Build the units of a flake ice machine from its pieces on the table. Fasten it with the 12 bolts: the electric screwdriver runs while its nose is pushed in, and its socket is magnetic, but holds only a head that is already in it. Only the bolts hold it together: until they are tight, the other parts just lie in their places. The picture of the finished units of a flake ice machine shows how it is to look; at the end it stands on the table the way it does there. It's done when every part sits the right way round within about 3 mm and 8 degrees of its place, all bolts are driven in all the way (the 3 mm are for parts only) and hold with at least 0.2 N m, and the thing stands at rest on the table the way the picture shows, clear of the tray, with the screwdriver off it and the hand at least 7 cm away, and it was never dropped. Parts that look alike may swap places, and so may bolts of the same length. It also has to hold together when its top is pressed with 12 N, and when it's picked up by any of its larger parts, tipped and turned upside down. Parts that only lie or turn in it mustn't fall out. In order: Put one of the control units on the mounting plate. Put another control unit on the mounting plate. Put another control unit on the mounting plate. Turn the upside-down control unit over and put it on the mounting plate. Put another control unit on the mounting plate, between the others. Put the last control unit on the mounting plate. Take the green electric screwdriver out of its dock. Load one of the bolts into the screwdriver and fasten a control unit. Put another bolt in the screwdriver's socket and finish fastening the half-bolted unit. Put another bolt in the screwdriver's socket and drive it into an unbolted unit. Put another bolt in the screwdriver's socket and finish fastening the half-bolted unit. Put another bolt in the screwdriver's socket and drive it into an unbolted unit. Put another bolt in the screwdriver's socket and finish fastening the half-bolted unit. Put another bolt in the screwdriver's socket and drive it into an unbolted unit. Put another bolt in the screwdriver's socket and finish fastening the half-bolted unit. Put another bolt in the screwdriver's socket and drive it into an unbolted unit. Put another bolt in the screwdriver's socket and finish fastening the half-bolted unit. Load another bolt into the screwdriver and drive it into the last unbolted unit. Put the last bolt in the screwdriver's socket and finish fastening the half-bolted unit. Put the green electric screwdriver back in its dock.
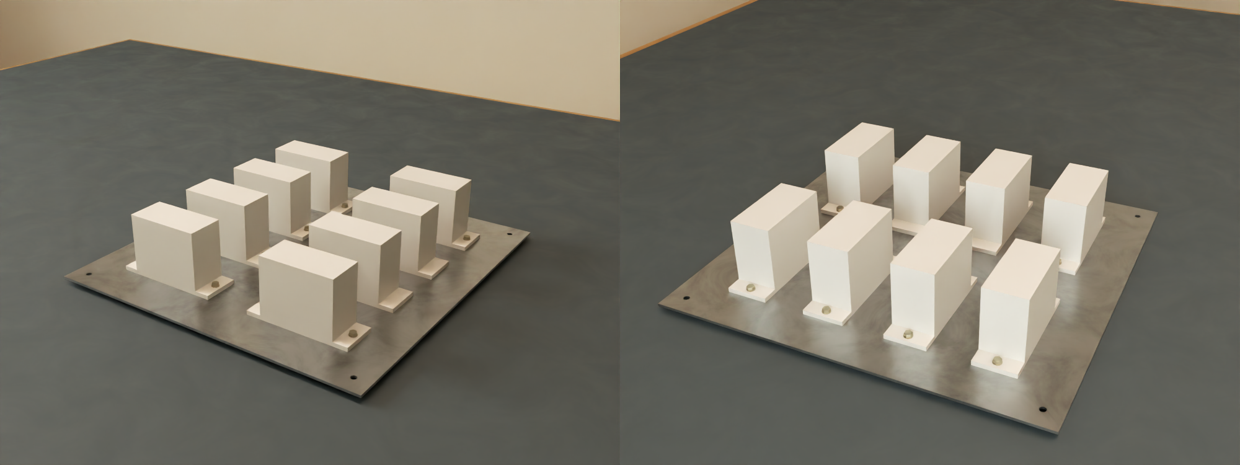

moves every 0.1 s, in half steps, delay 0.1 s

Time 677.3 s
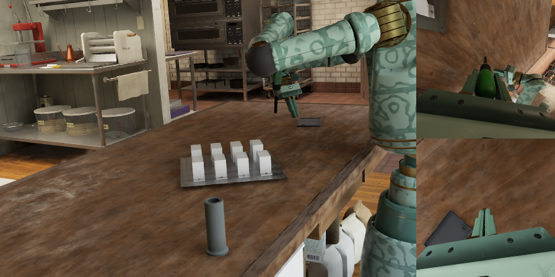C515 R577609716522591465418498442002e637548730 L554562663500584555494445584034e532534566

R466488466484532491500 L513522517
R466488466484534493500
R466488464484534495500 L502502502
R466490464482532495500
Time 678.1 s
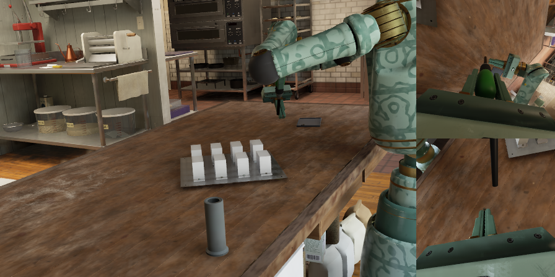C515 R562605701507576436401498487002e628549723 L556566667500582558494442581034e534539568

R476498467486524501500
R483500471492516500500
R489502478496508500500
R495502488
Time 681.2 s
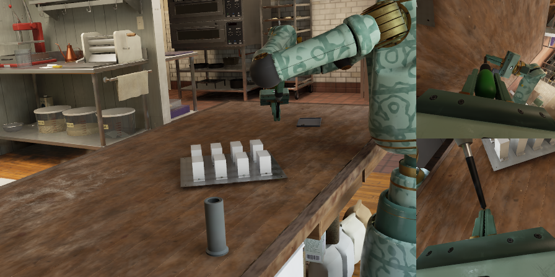C515 R557605693497570429400498503002e628552721 L556570668499581559493441581034e535542569

L500502502
L500502502
L502502502
R502498500 L502498498
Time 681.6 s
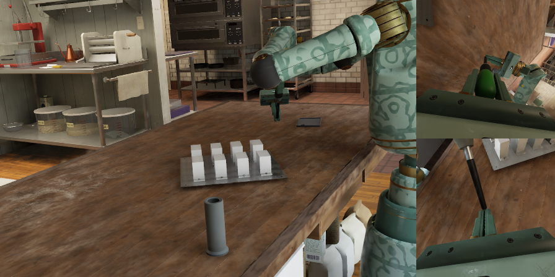C515 R557606694497571429400498503002e628552721 L556570669500581559493441581034e535542569

hold
hold
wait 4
L502500502
L502504504
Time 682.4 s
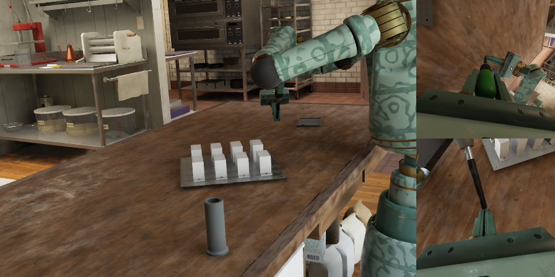C515 R557606694497571429400498503002e628552721 L556570669500581559493441581034e535542569

L500508506
L500510508
L500508506500500500500
L502506504
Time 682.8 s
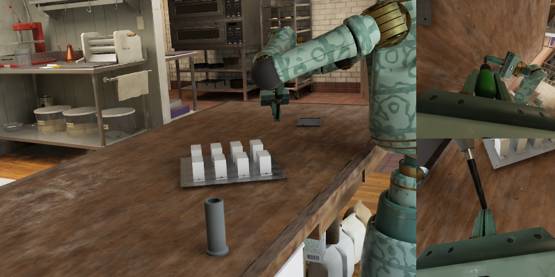C515 R557606694497571430400498503002e628552722 L556571670500581559493441581034e535543570

R498492494
L498504502
L498502500
L500498498
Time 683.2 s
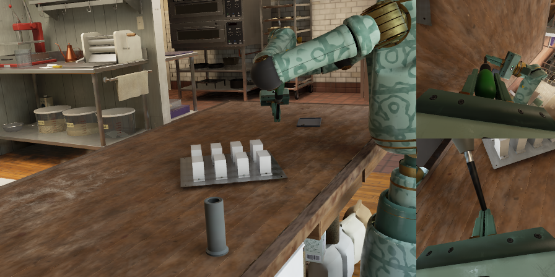C515 R557606694497571430400498503001e628552721 L556572670500581559493441581034e535543570

L502496496
L502494496
hold
L500498498
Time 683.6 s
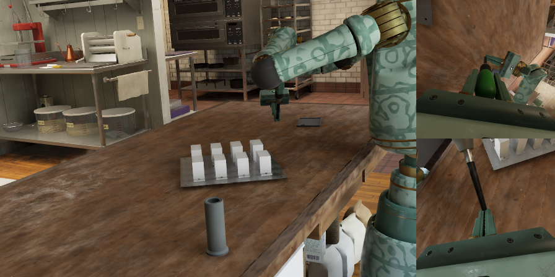C515 R557606694497571429400498503002e628552721 L556571669500581559493441581034e535543569

hold
hold
hold
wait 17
R502498498500500500514
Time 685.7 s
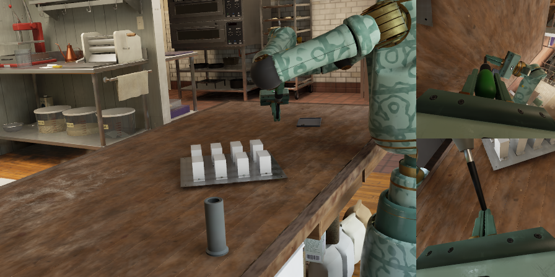C515 R557606694497571429400498503002e628552721 L556571669500581559493441581034e535543569

R502498498500500500512 L502498500
hold
hold
L500496500
L500494498
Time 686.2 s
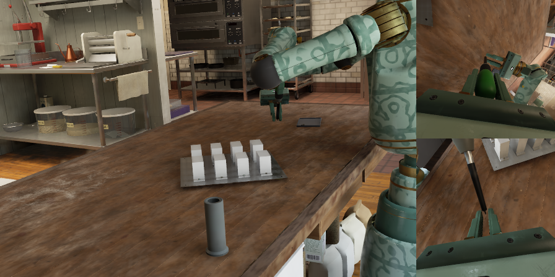C515 R557605693497571429400498503014e628552721 L556571669500581559493442581034e535543569

L500494496
hold
R502496504 L502490494
R503484518 L503472482
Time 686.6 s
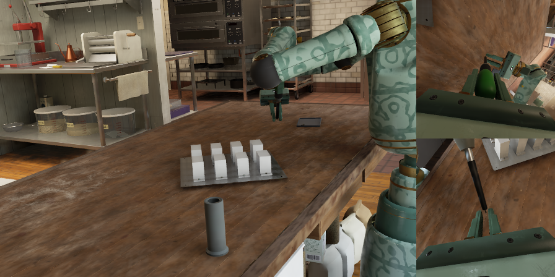C515 R557605693497571429400498503014e628552721 L556570669500581559493441581034e535542569

R508474534502498500500 L498454464498500500500
R518476541508490502500 L483440447494500500500
R526482545514480503500 L465438434488502501500
R528490545518474503500 L442448427482502501500
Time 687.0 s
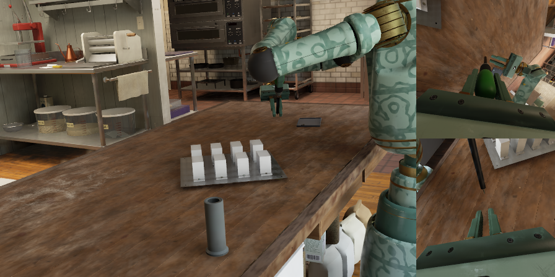C515 R559601701500573432400497498014e629548725 L553561660500583556493444583034e532532561

R526496541518470505496 L426462425478500501500
R526500541518470507500 L418474426478500501500
R528502539520470507500 L418480428478500501500
R532506537520470509500 L417482430478500501500
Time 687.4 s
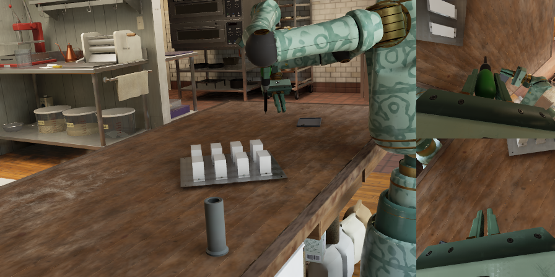C515 R565601710509582443403495476009e630545727 L538554644500591542494458590034e532523551

R532508537518468509500 L411484432476500501500
R530508537517470511500 L407494436476500501500
R528508535515470511500 L407502440478500503500
R528510535515470513500 L407510438478498503500
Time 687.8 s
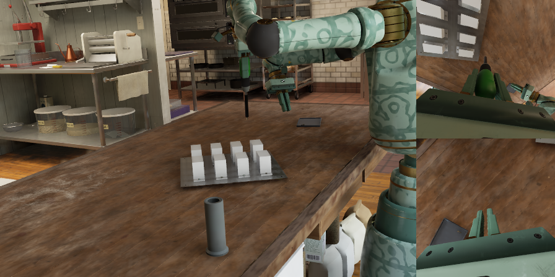C515 R570602717514589456410493457009e633545729 L521552632500596528494472596034e532519548

R528510533515470513500 L405514438478498501500
R527512531515470515500 L409522440478500501500
R526514533513470515500 L413530446478500503500
R525514531511470516500 L416544454478500503500
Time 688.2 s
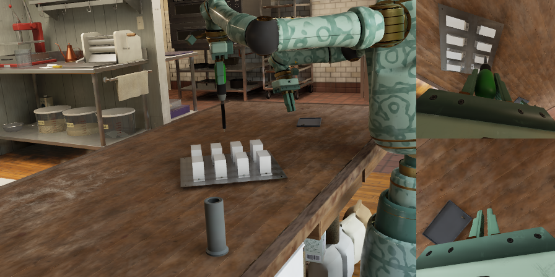C515 R576605725513594469423490437009e640546732 L502555620500599513494487599034e532518550

R525514529511470516500 L420554466480500501500
R523516529509470518500 L435562479
R523516529509470518500 L453564488
R523516527507470518500 L476556495
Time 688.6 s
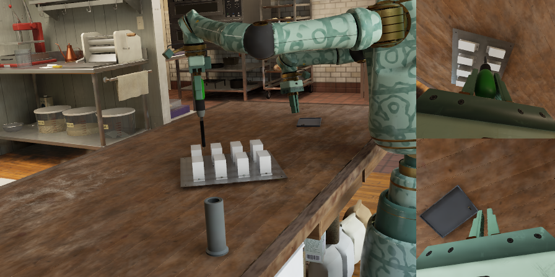C515 R580608731507598479441487420009e649549735 L485567613500600500494500600034e531522558

R521518523507470518500 L490540500
R517520519505474518500 L498520502
R513520515503480514500 L500506500
R509522512500488508500
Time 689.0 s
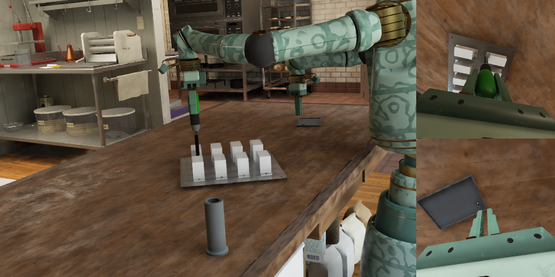C515 R584612737497599484463484408009e660552736 L482576612499600500494500600034e531527560

R506522508500494504500
R504514504
hold
hold
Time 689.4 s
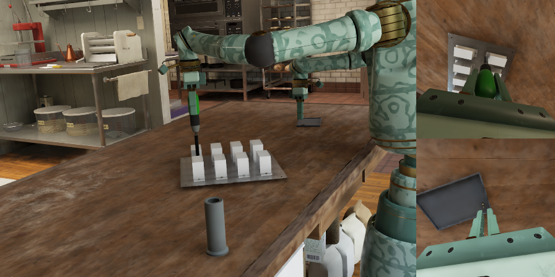C515 R585616738495599484468484407009e661554735 L482576612499600500494500600034e531527560

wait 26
L500496502
L498498504
L498500508
L498504508
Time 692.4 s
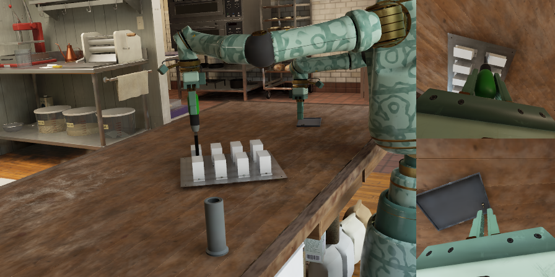C515 R585616738495599485467484407009e661554735 L481576613499600500494500600034e531527561

L498504506
hold
L500498500
L502498498
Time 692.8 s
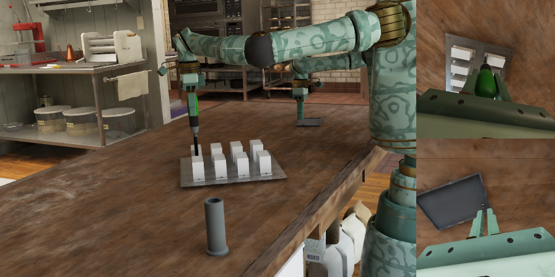C515 R585616738495599485467484407009e661554735 L481577614499600500494500600034e531527563

hold
L500498498
L500500498
hold
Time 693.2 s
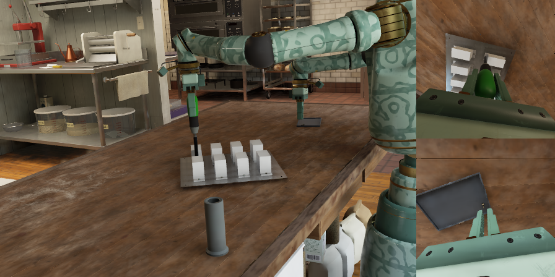C515 R585616738495599485467484407009e661554735 L481578614499600500494500600034e531527562

L502498498
hold
hold
L500496500
hold
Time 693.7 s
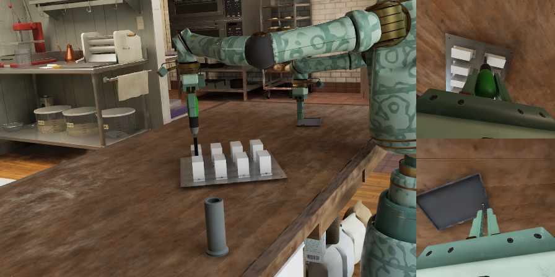C515 R585616738495599485467484407009e661554735 L481578614499600500494500600034e531528562

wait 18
L502498500
L502500500
L502502500
L502502500
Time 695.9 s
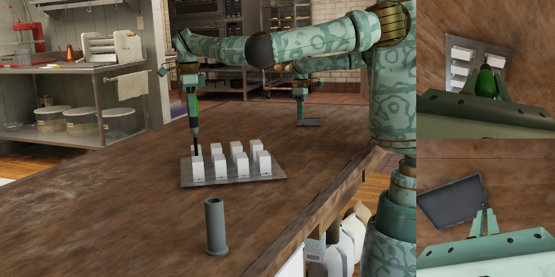C515 R585616738495599485467484407009e661554735 L481578614499600500494500600034e531528562

L502500502
hold
L502500500
hold
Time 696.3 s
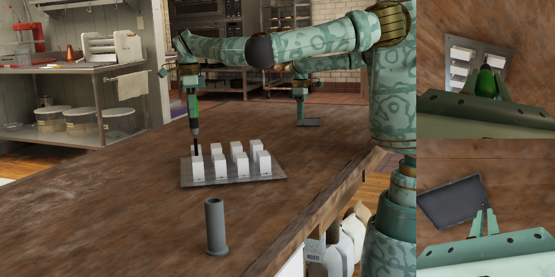C515 R585616738495599485467484407009e661554735 L481579614499600500494500600034e531528563

L502502498
hold
L500500496
L502502496
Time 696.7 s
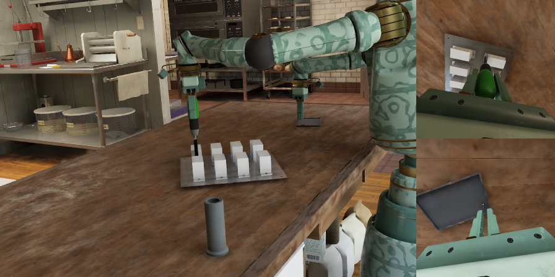C515 R585616738495599485467484407009e661554735 L481580614499600500494500600034e531528562

hold
hold
L500502498
hold
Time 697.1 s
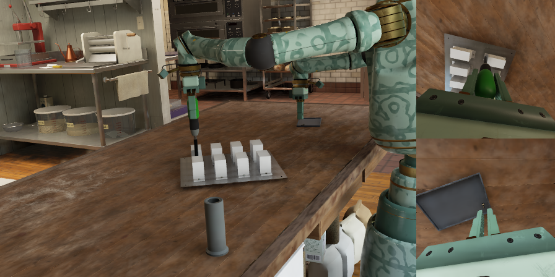C515 R585616738495599485467484407009e661554735 L481580614499600501494499600034e531529562

hold
hold
Le504526508
hold
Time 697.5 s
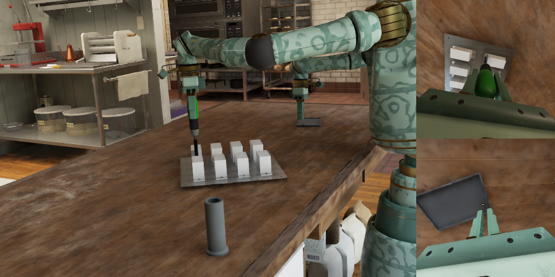C515 R585616738495599485467484407009e661554735 L481580614499600500494499600034e531529562

hold
hold
hold
hold
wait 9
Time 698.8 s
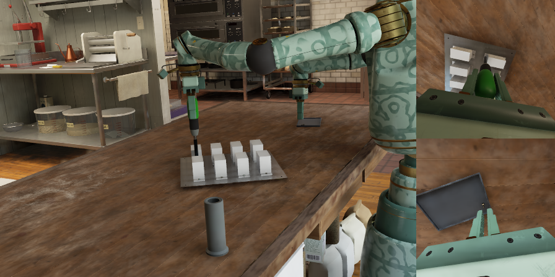C515 R585616738495599485467484407009e661554735 L481580614499600501494499600034e532532563

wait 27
L502506498
hold
L500508498
L500508500498500500500
hold
